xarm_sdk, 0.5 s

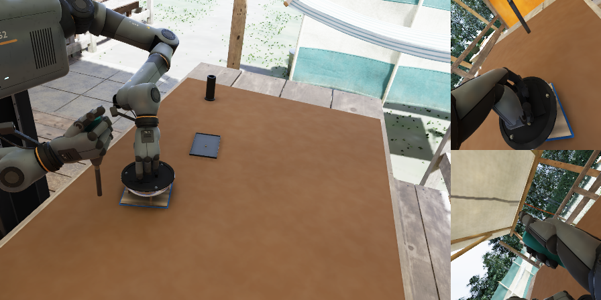R 519 -102 1083, 0 94 34, 99 -5 15, 0, tips 71 93 79, 24 36 85, 6 26 71, -12 23 63. L 502 26 828, 1 0 -100, -68 74 -1, 5, tips 18 -29 108, 25 -57 111, 6 -45 63, -14 -43 56. Base. Camera 1045 -618 1478, -35 76 -55, 87 48 10
right.set_servo_cartesian([519.5, -101.9, 1083.1, 24.3, -68.0, -115.7])
right.set_gripper_position(0)
right.move_thumb(70.7, 93.2, 78.6)
right.move_index(23.5, 36.0, 85.5)
right.move_middle(5.6, 25.9, 70.6)
right.move_ring(-11.7, 23.4, 63.1)
left.set_servo_cartesian([502.4, 26.3, 828.1, -179.6, 0.3, -137.4])
left.set_gripper_position(45)
left.move_thumb(17.7, -29.1, 108.2)
left.move_index(24.7, -56.6, 111.0)
left.move_middle(5.6, -44.8, 63.5)
left.move_ring(-13.6, -42.9, 56.2)
base.move(0.0, 0.0, 0.0)

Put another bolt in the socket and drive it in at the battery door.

right.set_servo_cartesian([517.6, -104.0, 1085.1, 25.0, -68.1, -116.3])
right.move_thumb(66.1, 95.3, 78.8)
right.move_index(23.6, 34.4, 78.8)
right.move_middle(5.6, 26.4, 65.0)
right.move_ring(-11.7, 25.2, 57.7)
left.set_servo_cartesian([489.8, 16.6, 827.3, -179.6, -0.1, -139.2])
left.set_gripper_position(0)
left.move_thumb(20.4, -54.6, 96.6)
left.move_index(22.6, -33.2, 97.2)
left.move_middle(5.6, -44.6, 64.1)
left.move_ring(-13.4, -42.7, 56.3)
base.move(-0.6, 0.0, -0.2)
